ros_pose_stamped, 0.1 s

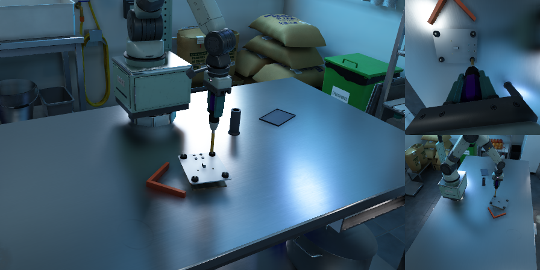R 426 29 201, 0 0 -100, -100 4 0, 32. Camera 1450 -645 749, -75 47 -46, 50 86 6
pose: {position: {x: 0.4261, y: 0.0290, z: 0.2007}, orientation: {x: -0.694, y: 0.720, z: 0.002, w: 0.000}}
gripper: {position: 0.0323}

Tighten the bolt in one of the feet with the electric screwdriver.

pose: {position: {x: 0.4281, y: 0.0305, z: 0.2007}, orientation: {x: -0.694, y: 0.720, z: 0.001, w: 0.001}}
gripper: {position: 0.0000}
